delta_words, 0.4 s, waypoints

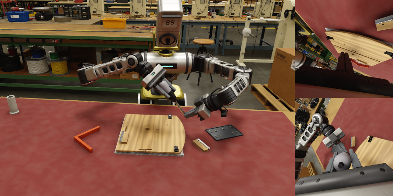R 99 409 939, 74 59 -32, -64 46 -62, 33. L 183 521 943, -63 65 43, -35 26 -90, 0. Base. Camera 628, 0 42 91, 100 0 0

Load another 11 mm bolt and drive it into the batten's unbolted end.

R left 1 tipaway 0 close 9 L right 0 tipaway 0 open 14 B499500500
